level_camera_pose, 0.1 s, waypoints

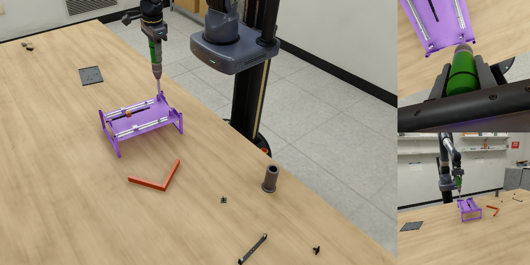R -146 565 1027, 0 100 1, -50 -1 86, 37. Base. Camera 842, 1 67 74, 100 -1 0
R463641507500600501450499586037 B500500500

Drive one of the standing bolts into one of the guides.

R464642507501600501450499586027 B500499500
